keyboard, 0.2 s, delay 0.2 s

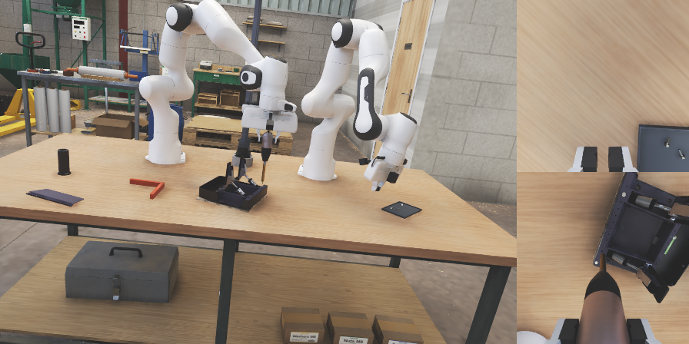R 64 294 1355, 0 100 -2, -100 0 2, 37. L 492 436 1349, -21 98 1, 74 15 66, 9. Camera 527, 3 30 95, 99 -10 0

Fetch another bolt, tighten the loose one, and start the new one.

R> x9 L> d36 f16 w2 k1 e6 l4
